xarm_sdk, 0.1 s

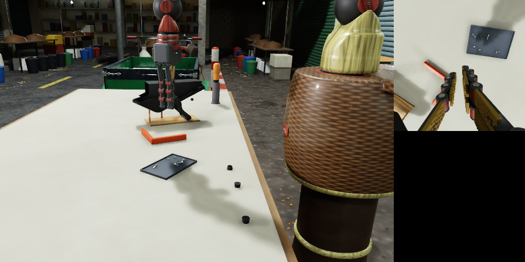R 576 3 168, 0 -1 -100, 38 92 -1, 12. Base. Camera 467 991 400, 2 -95 -31, -100 -2 1
arm.set_servo_cartesian([575.8, 3.5, 168.1, -179.4, 0.4, 157.6])
arm.set_gripper_position(79)
base.move(0.0, 0.0, 0.0)

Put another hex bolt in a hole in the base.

arm.set_servo_cartesian([568.3, 42.8, 127.2, -179.8, 0.0, 145.2])
